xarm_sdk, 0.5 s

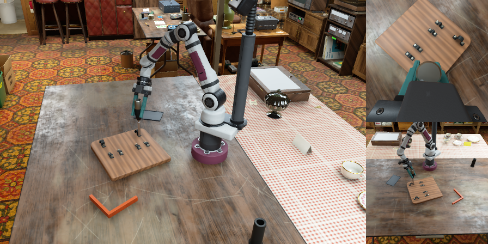R 98 -340 150, 49 9 -87, 17 -98 0, 32. Camera 1142 506 932, -74 -42 -52, -51 86 3
arm.set_servo_cartesian([98.3, -340.0, 150.2, -180.0, -29.5, 10.0])
arm.set_gripper_position(339)

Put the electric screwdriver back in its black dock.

arm.set_servo_cartesian([98.1, -340.1, 148.7, -180.1, -29.0, 10.1])
arm.set_gripper_position(1)
